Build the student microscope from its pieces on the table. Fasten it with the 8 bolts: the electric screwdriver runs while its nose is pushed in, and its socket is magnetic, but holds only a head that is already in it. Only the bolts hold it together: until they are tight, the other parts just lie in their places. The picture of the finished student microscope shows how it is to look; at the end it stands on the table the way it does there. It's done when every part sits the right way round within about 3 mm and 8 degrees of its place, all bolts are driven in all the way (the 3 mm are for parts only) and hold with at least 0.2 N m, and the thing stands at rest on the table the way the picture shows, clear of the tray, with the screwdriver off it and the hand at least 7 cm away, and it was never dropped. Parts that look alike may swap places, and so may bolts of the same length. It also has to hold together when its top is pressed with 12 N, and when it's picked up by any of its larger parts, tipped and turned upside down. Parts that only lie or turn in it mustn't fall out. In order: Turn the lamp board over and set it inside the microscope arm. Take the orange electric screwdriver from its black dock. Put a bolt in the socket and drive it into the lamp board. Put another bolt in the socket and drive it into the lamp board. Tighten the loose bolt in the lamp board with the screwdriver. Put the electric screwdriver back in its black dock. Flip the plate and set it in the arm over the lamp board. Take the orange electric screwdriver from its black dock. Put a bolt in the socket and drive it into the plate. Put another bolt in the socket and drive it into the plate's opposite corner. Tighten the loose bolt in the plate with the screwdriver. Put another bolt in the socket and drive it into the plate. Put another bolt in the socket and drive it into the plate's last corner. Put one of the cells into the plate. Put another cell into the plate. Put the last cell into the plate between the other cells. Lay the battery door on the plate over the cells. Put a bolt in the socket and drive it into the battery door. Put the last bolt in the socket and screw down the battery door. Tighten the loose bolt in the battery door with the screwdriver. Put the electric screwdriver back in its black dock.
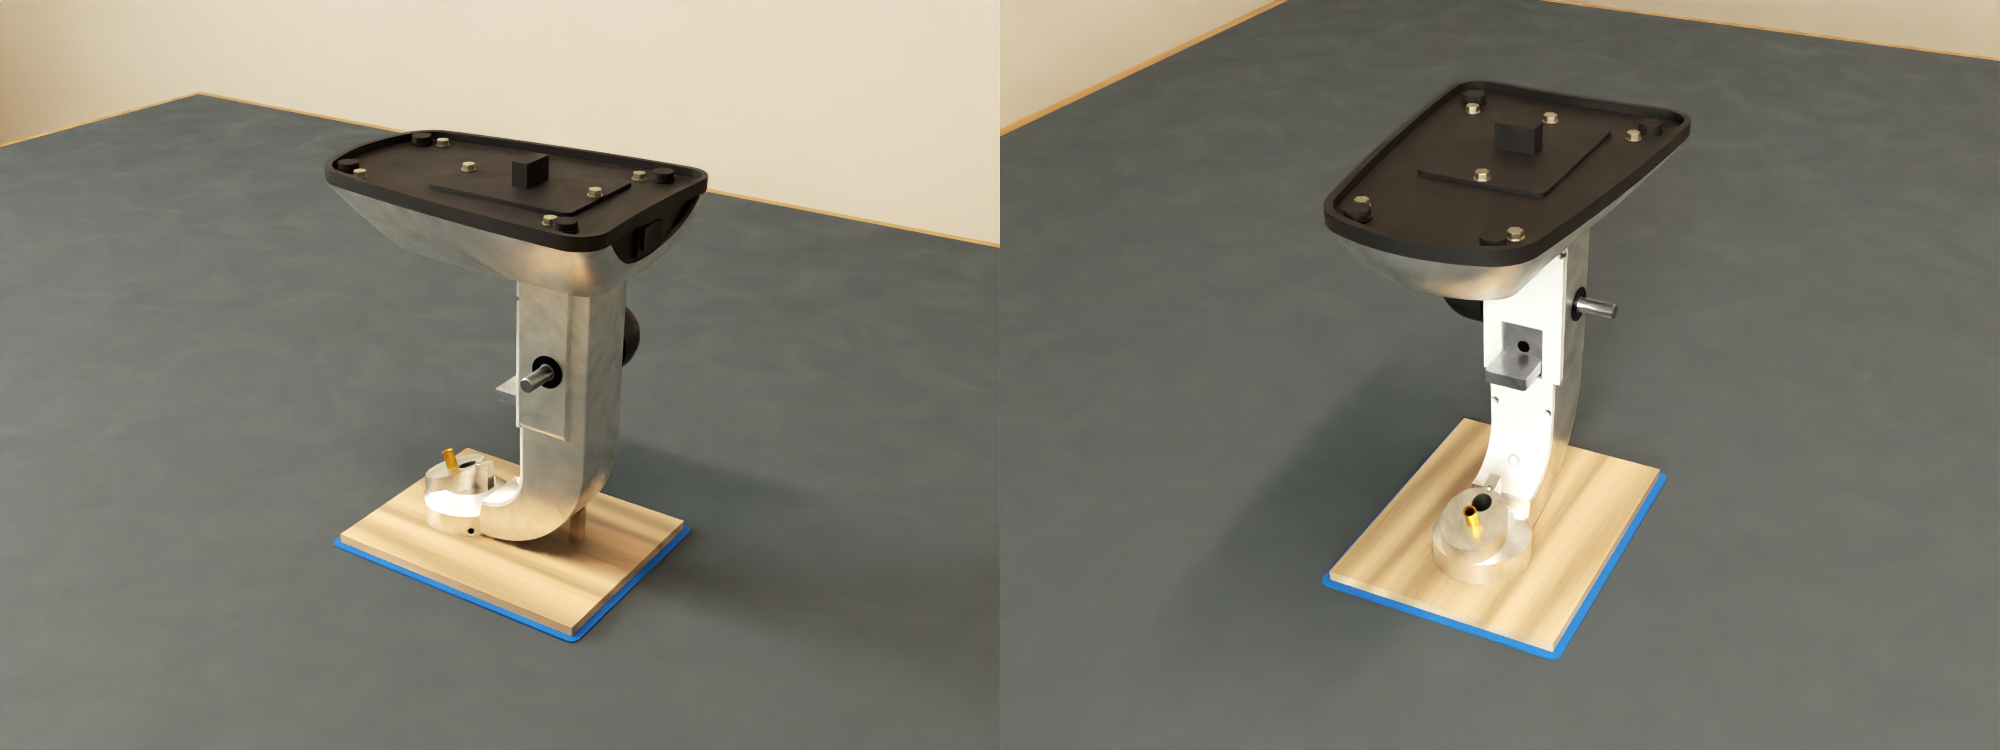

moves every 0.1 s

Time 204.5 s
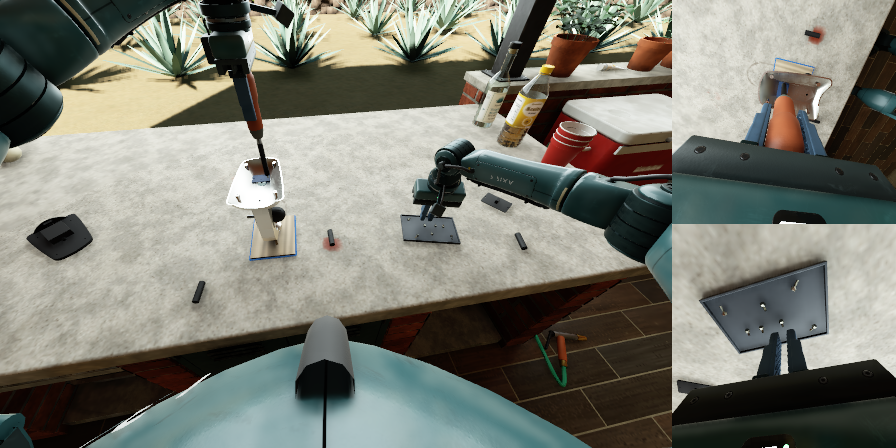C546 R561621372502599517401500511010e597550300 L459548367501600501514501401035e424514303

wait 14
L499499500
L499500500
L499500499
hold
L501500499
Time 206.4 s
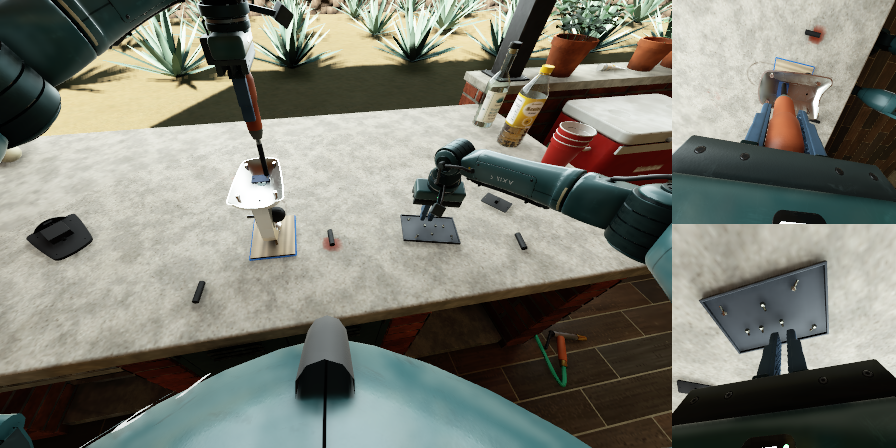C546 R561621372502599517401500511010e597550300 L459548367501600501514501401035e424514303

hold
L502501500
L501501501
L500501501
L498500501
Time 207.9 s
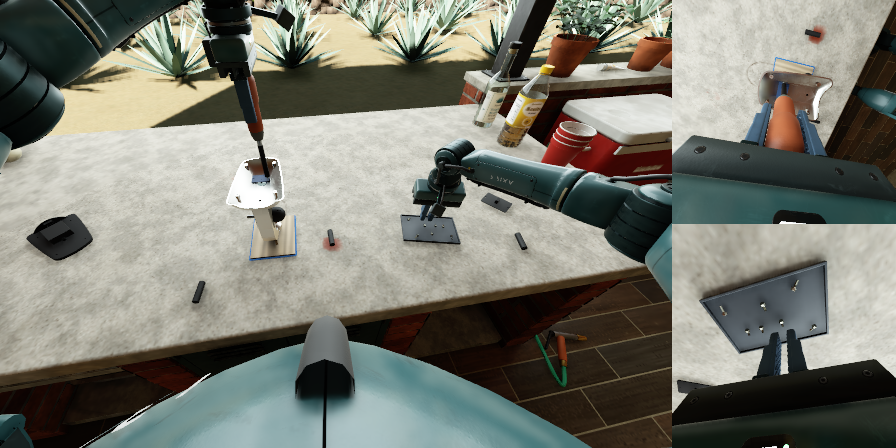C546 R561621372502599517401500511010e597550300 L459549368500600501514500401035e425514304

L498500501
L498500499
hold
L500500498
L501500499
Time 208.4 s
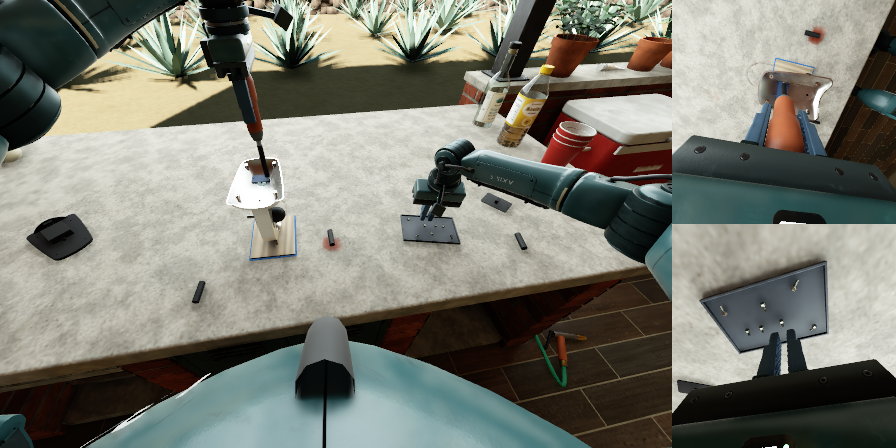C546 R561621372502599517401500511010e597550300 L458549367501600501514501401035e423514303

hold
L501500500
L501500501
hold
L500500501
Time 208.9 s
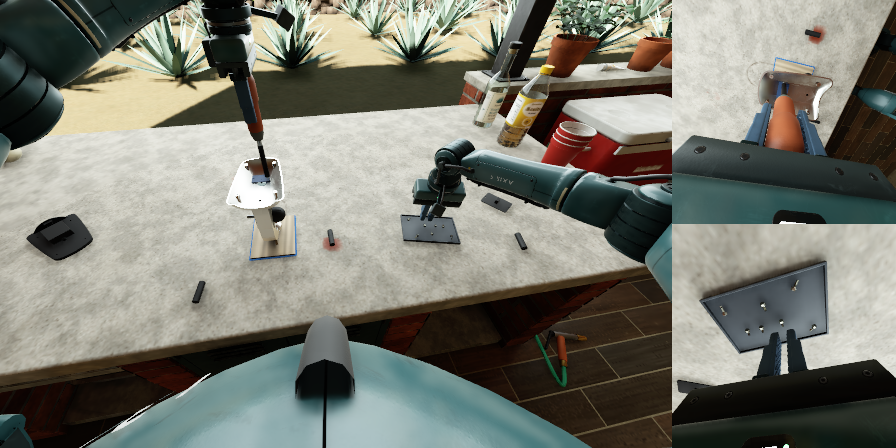C546 R561621372502599517401500511010e597550300 L459549367500600501514501401035e424514304

hold
L500500500
hold
hold
L500499500
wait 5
Le500505501
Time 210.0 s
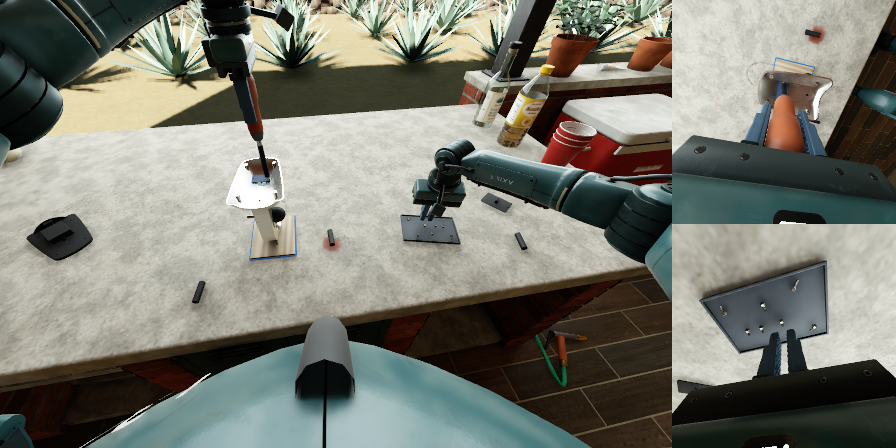C546 R561621372502599517401500511010e597550300 L459549367501600501514501401035e424514303

hold
hold
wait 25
L500500500
L500502500
L500504500
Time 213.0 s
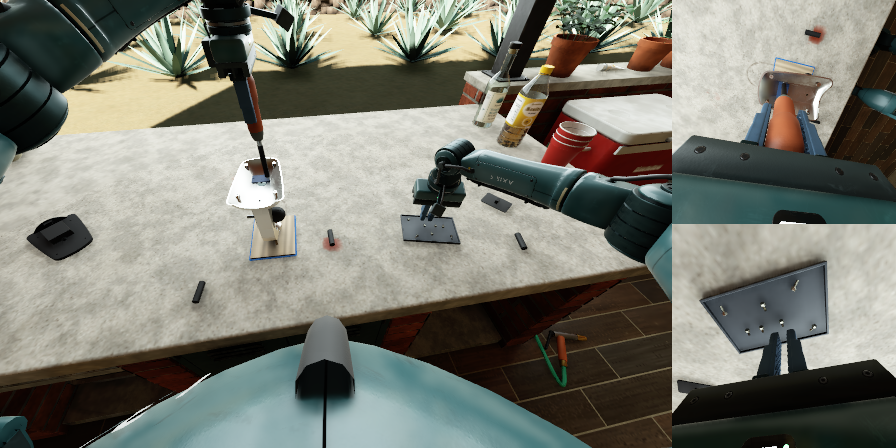C546 R561621372502599517401500511010e597550300 L459549367501600501514501401035e424515304

L500505501
L500505501
hold
hold
hold
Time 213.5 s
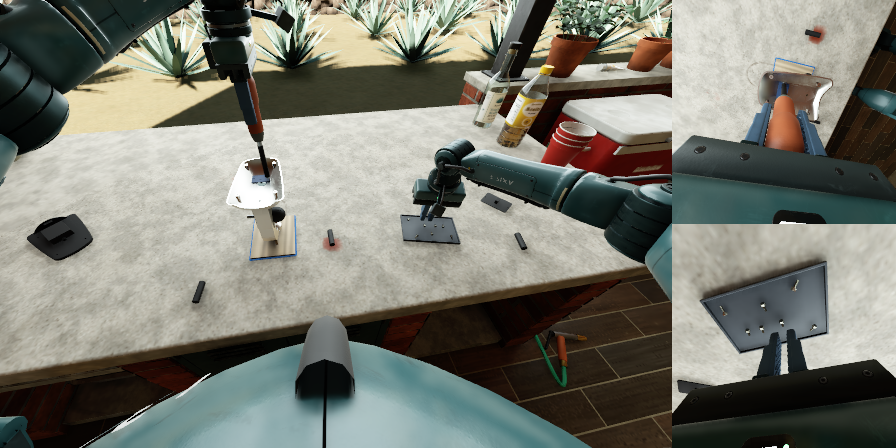C546 R561621372502599517401500511010e597550300 L459549368501600501514501401035e424516304

L500504501
hold
L500505501
hold
hold
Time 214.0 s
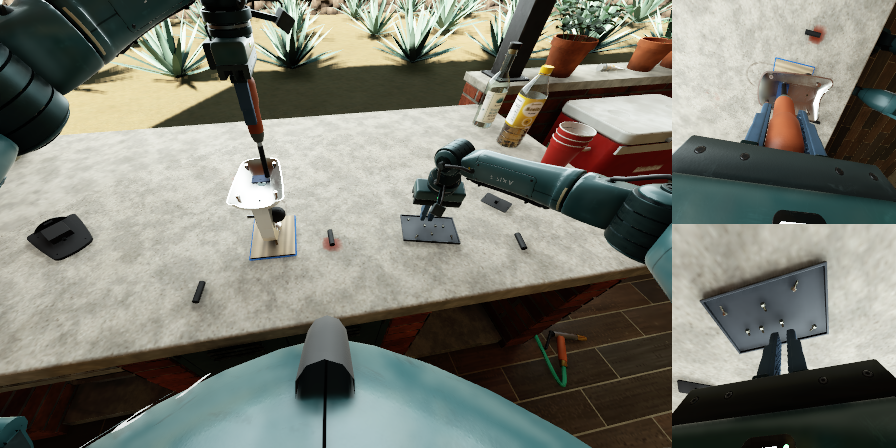C546 R561621372502599517401500511010e597550300 L459550368501600501514501401035e424516304

hold
hold
hold
hold
hold
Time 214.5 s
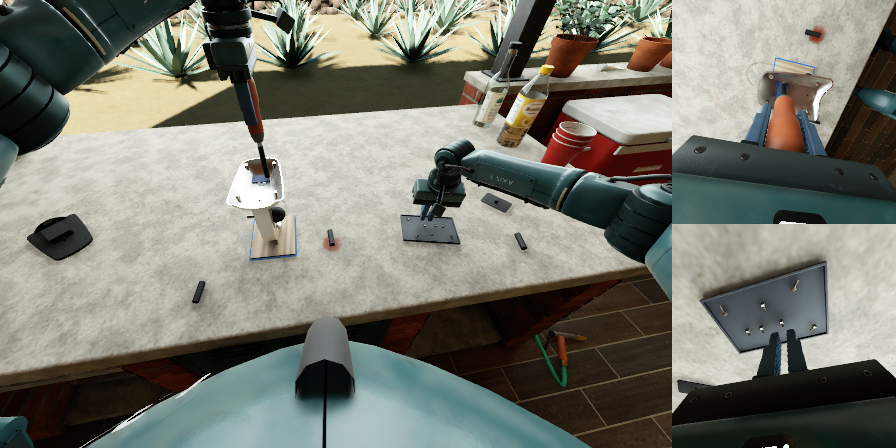C546 R561621372502599517401500511010e597550300 L459550368501600501514501401035e424516304

hold
hold
hold
hold
hold
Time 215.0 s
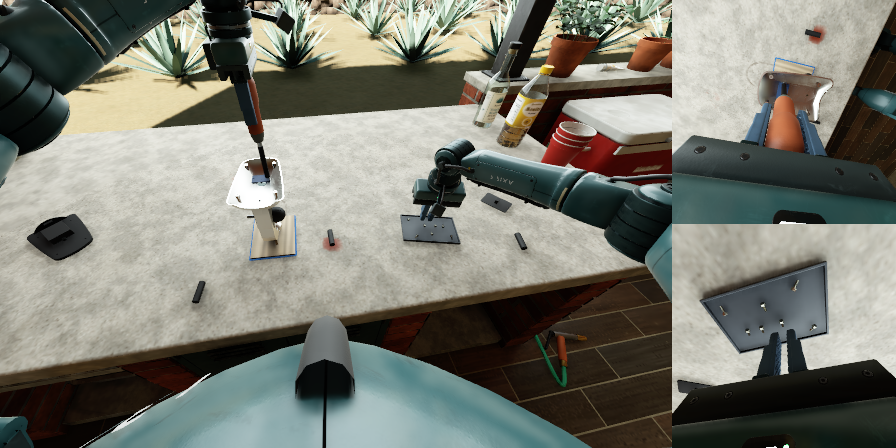C546 R561621372502599517401500511010e597550300 L459550368501600501514501401035e424516304

L500502501
L500501501
L500496500
L500489500
L500480500
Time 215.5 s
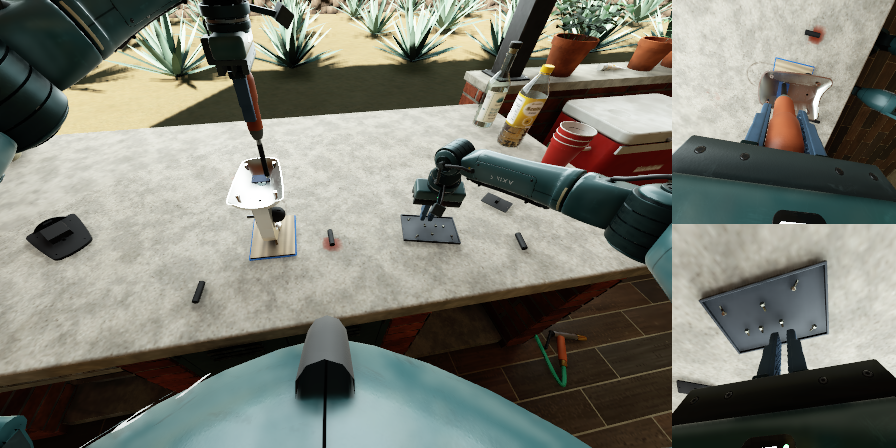C547 R561621372502599517401500511010e597550300 L459547367501600501514500401035e424515304

L500474499
L500478499
L500484500
L500491500
hold
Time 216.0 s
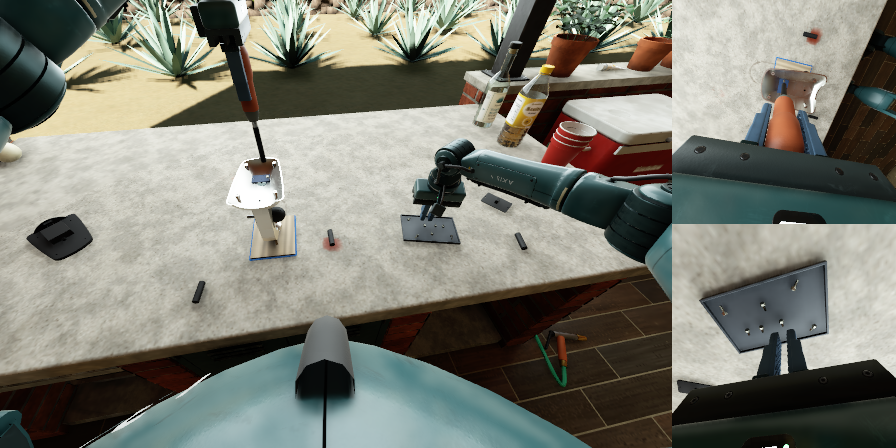C546 R561621372502599517401500511010e597550300 L459539367501600501514501401035e428510303

L500499500
hold
hold
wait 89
R500501500
R499503499500499500500
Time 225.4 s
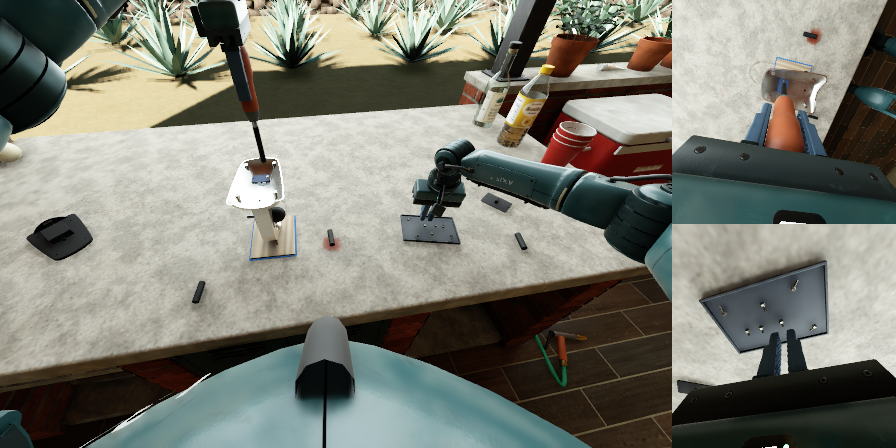C546 R561621372502599517401500511010e597550300 L459539367501600501514501401035e428510303

R499505499
R499506499500499500500
R499506499500499500500
R499505499
R500504500
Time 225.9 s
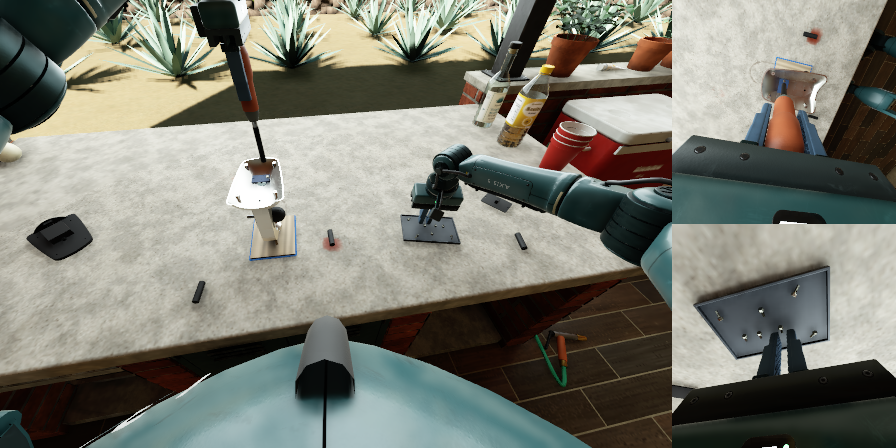C546 R561624371502599517400500509010e597551300 L459539367501600501514501401035e428510303

R501503500
R500503500
R500503500
R500503500
R500503500
R500500500
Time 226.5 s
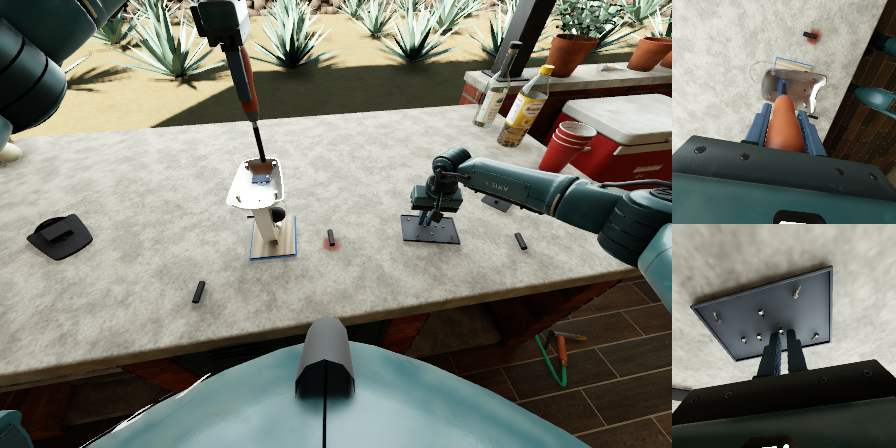C546 R561626372502599517400500509010e596552300 L459539367501600501514501401035e428510303

hold
hold
hold
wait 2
R500500500500500500490
hold
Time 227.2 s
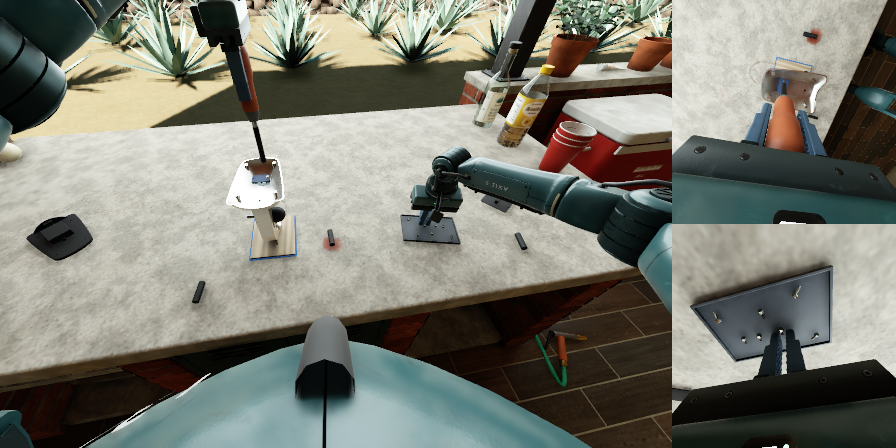C546 R561625371502599517400500509003e596552300 L459539367501600501514501401035e428510303

hold
hold
hold
hold
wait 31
L501499499500501500500
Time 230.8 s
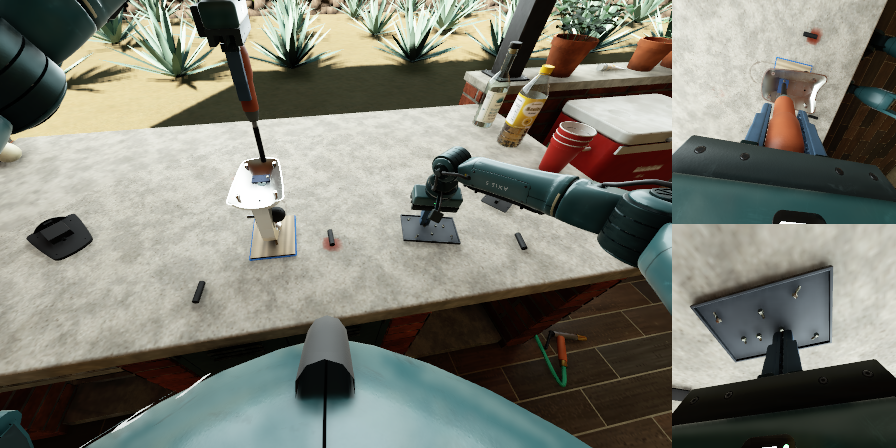C546 R561625371502599517400500509002e596552300 L459539367501600501514501401035e428510303

R500499500 L504499498500503500500
R500496500 L509499496500507500500
R501491500500501501500 L518499492500513500500
R499486499499503504500 L526498489500518500500e506495500
R495481497498506507500 L533498486500524500500
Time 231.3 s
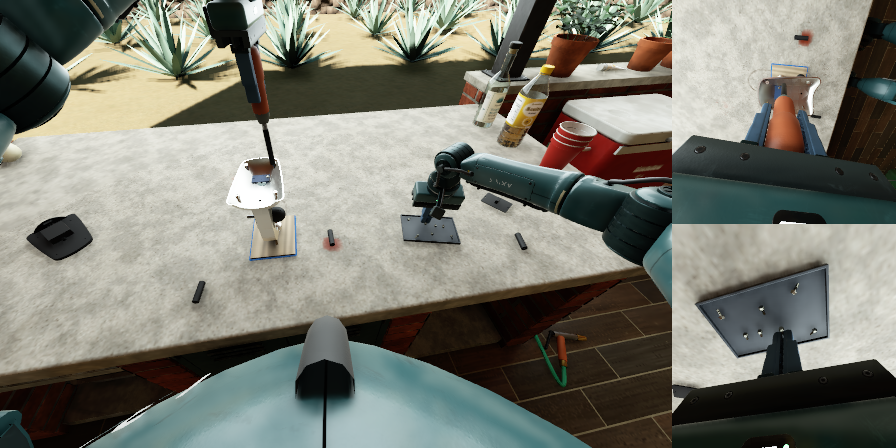C546 R561622371500599516401498511002e597551299 L466539365501600501496501400035e429510303

R490479496497510511500 L538498485500529500500
R482479494495515516500 L542500483500533500500e517493500
R474481492493519521500 L542503483499534500500
R466487489490522524500 L538508484499534500500
R459493488488524525500 L534515485500533499500
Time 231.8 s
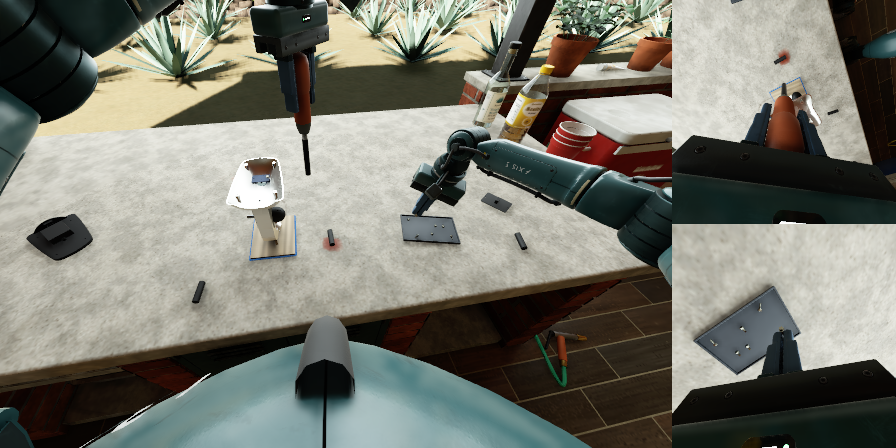C546 R550613368474596510412472539002e600551298 L486540357501600500443500418035e438508304

R454497486485524525500 L529524490500533499500
R452498485483522525500 L523530492500531500500
R452498485481521525500 L517533494500526500500
R452497485479521524500 L511532495500521500500e499513503
R452495485478519523500 L506527498499515500500
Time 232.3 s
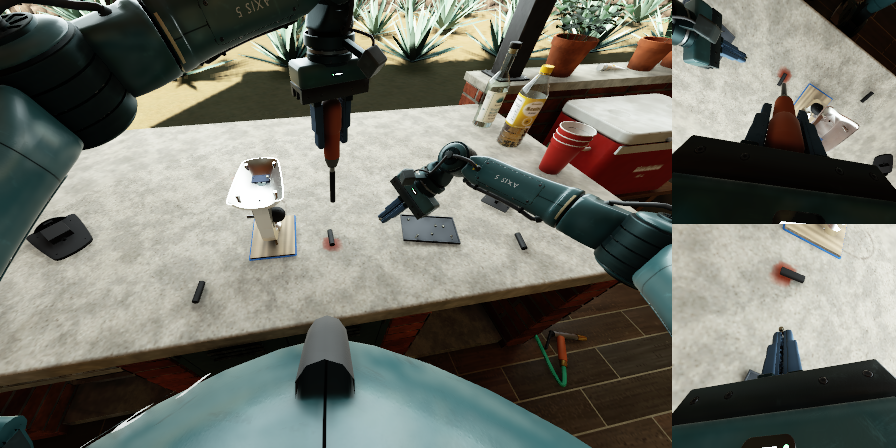C546 R525611360437578500453462580002e598560296 L497556353501600499410501457035e440515306

R453494486477517523500 L504520497500510500500
R456494486476515522500 L503513498
R461494487476513520500 L501506498
R468495489480510516500 L500502500
R475496491484507512500
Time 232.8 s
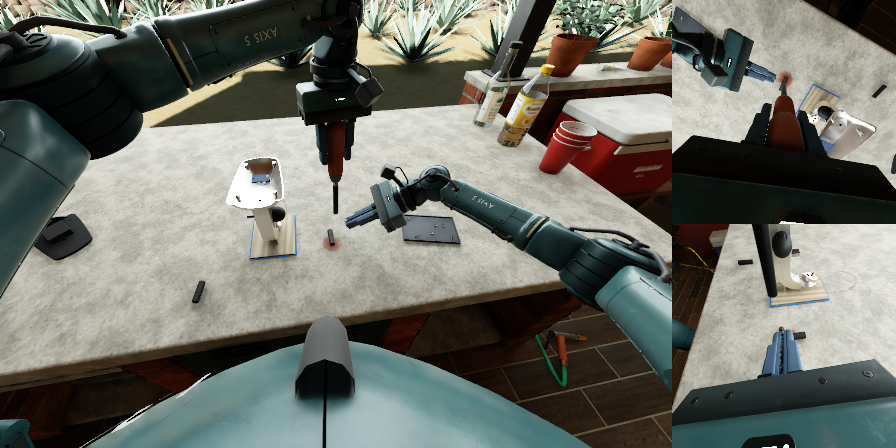C546 R505608354414551493484487598002e591570295 L499562352501600499406501465035e439518307

R483497494489504508500
R490498497493502505500
R495500498497501503500
hold
hold
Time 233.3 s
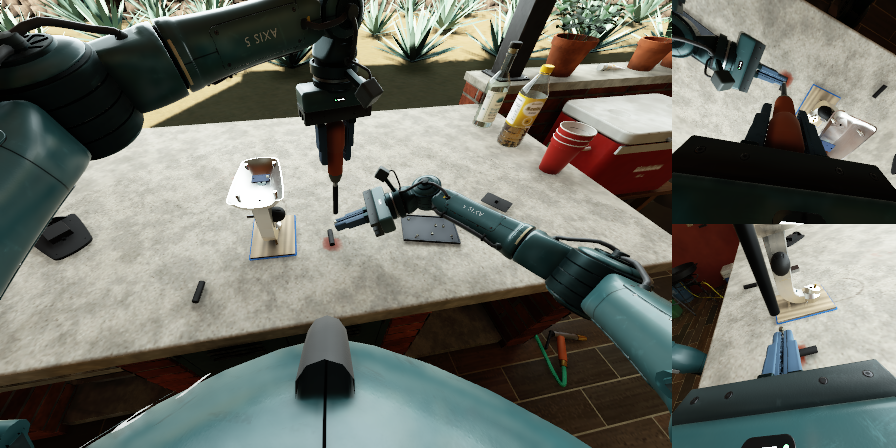C546 R499607351409540491491500600002e589574294 L499562352501600499406501465035e439518307

hold
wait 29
L500500499
L499502500
L499504500
L499505502499500500500
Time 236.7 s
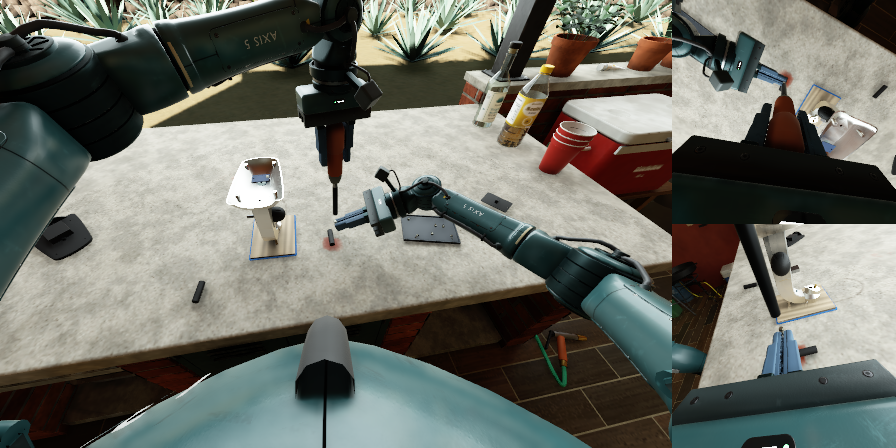C546 R499607351409540491490500600002e589573294 L498563352501600499406501465035e439519307

L499505501
L500505501
L500505500
L500505500
L499505500
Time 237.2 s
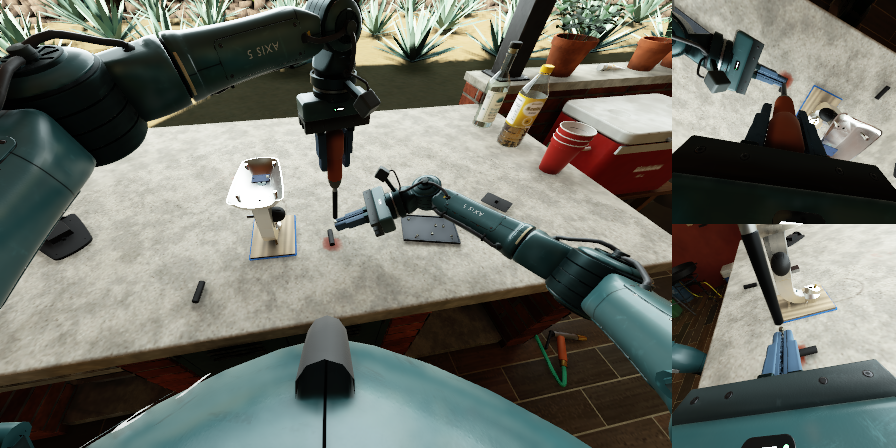C546 R499607351409540491490500600002e589573294 L498566352501600498406500465035e439520307

R500499500 L497503500500500499500
L498502499
L499501500
L500501500
L500501500
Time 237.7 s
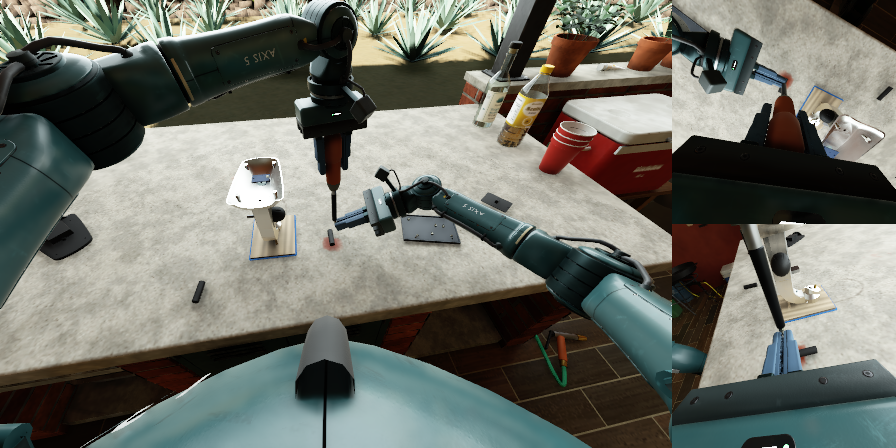C546 R499607351409540491490500600002e589573294 L498568352502600498406501465035e438521307

L500501500
L500501500
L500501500
L500502500
L500499500
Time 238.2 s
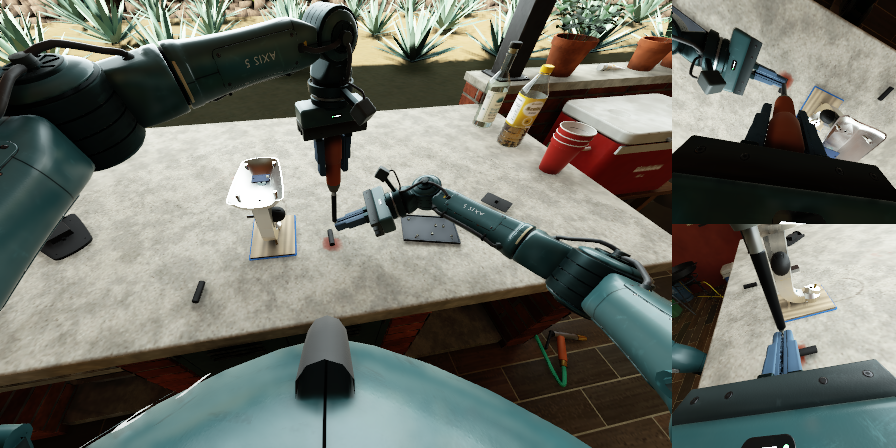C546 R499607351409540491490500600002e589573294 L498569352502600498406501465035e438522307

hold
hold
hold
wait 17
L500499500500497500500
L500500499500491500500
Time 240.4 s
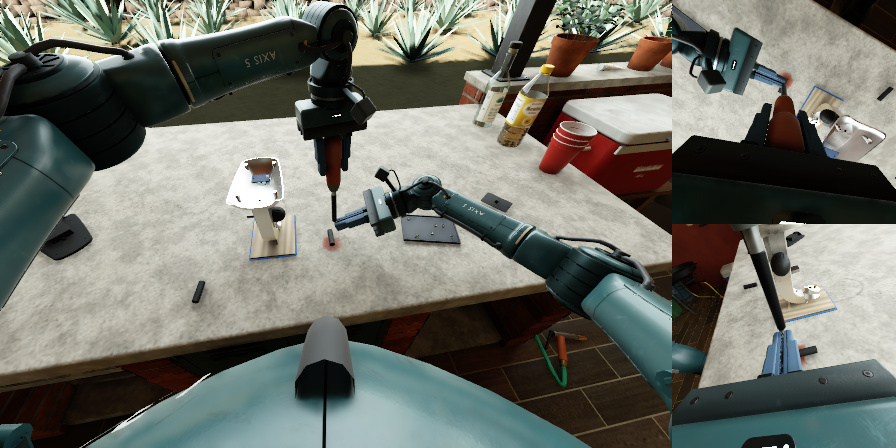C546 R499607351409540491490500600002e589573294 L498569352502600498407501463035e438522307

L501500499500487500500
L501500499500486500500
L502499499500486500500
L501499500500485500500
L501500501500485500500
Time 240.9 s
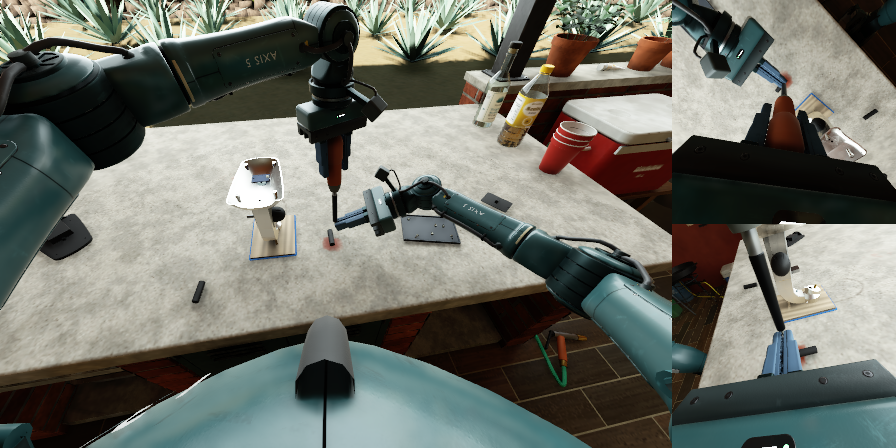C546 R499607351409540491490500600002e589573294 L498569352502600499419501441035e438521307

L501500501500486500500
L499500501500486499500
L498499500500486499500
L498500498501485499500
L501500498501485500500
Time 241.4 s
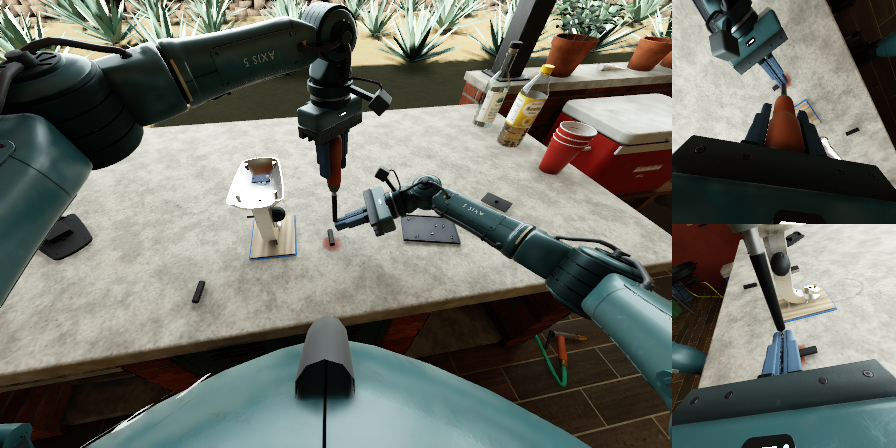C546 R499607351409540491490500600002e589573294 L498569352502600499437501422035e437521307

L501500500500486500500
L501499501500486500500
L501500501500485500500
L501500501500485500500
L501500501500486500500
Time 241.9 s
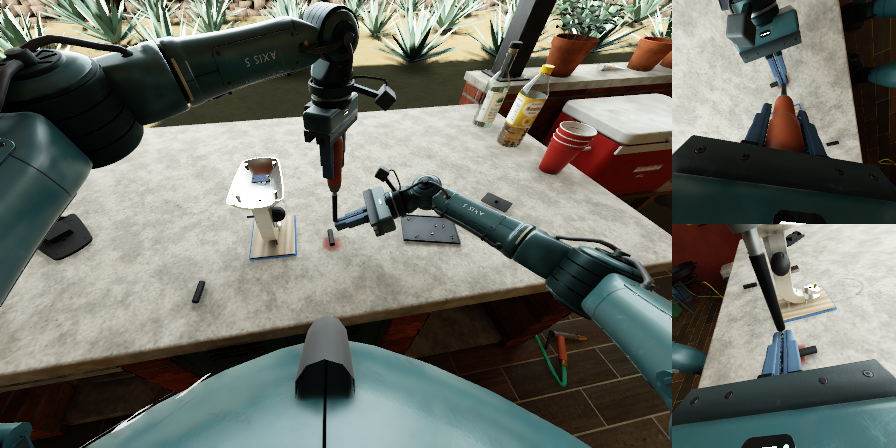C546 R499607351409540491491500600002e589573294 L498569352502600499457500410035e438521307

L500499500501486499500
L499499500501486499500
L499500499501486499500
L501500499501486500500
L501500500501485500500
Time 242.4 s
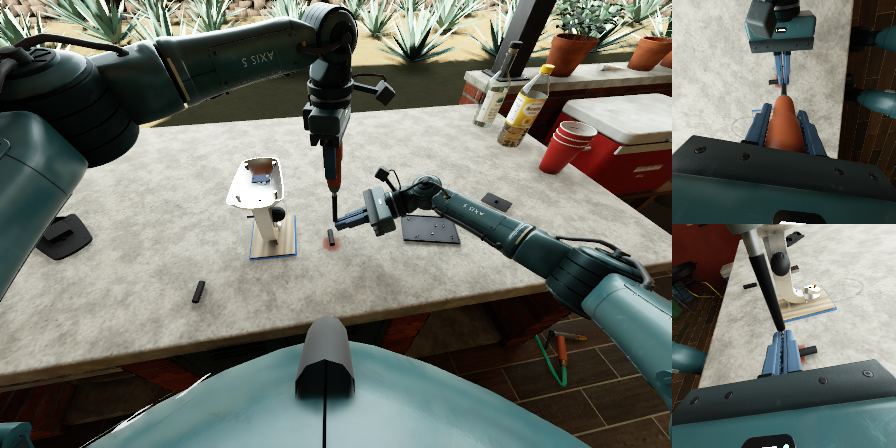C546 R499607351409540491491500600002e589573294 L498569352502600500484500401035e437521307

L501499501500485500500
L499499501500486499500
L501499500501490500500
L501499500501495500500
hold
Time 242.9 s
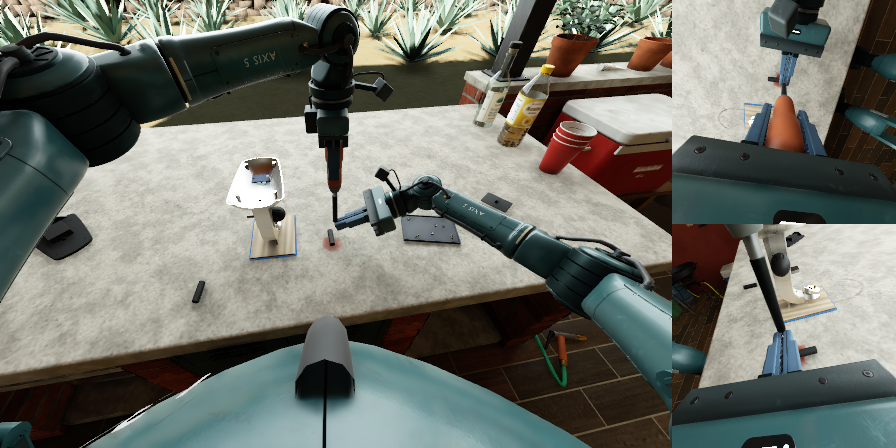C546 R499607351409540491491500600001e589573294 L498569352501600500504500400035e437520307

hold
hold
Le498507501
hold
hold
